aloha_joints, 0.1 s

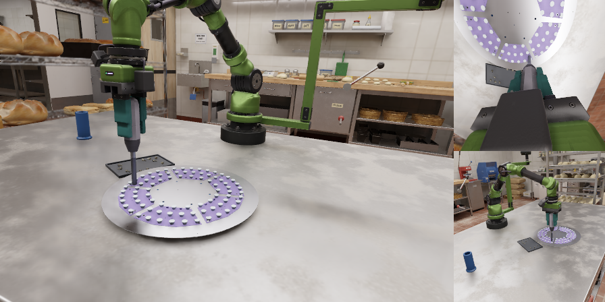R joints 18 42 20 70 -38 83 -113, 521 -58 132, 1 0 -100, 100 3 1, 30. Camera 933 319 263, -88 -36 -30, -39 92 5
[0.314, 0.733, 0.352, 1.220, -0.670, 1.450, -1.980, 0.32]

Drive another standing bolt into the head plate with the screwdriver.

[0.303, 0.717, 0.345, 1.175, -0.690, 1.526, -2.015, 0.00]
